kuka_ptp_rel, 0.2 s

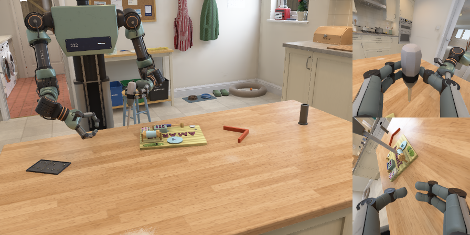R joints 15 -2 78 53 -93 53, 499 -30 106, -1 82 -57, 65 -43 -63, 14, tips 0 -16 129, 12 15 130, -12 15 130. L joints -13 15 116 83 -40 29, 512 133 254, 72 -68 -9, -68 -73 8, 27, tips 0 21 144, 12 -23 146, -12 -23 146. Torso joints 762. Base. Camera 1845 -94 617, -90 29 -34, 32 95 -4

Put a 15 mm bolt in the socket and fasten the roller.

R: PTP_REL {A1 -0.03, A2 0.00, A3 0.05, A4 0.00, A5 -0.01, A6 0.01}
R: GRIP(14.2)
L: PTP_REL {A1 -2.96, A2 -4.20, A3 5.72, A4 -20.49, A5 2.49, A6 14.14}
L: GRIP(12.5)
